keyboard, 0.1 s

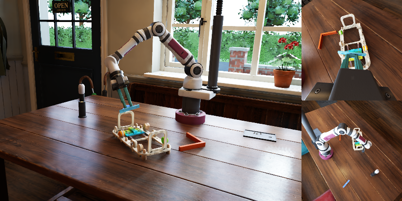R -95 323 1176, 38 76 -52, -92 24 -32, 16. Camera 471, 1 24 97, 100 -3 0

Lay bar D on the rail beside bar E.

> d10 f3 s2 i3 q3 l1 x10
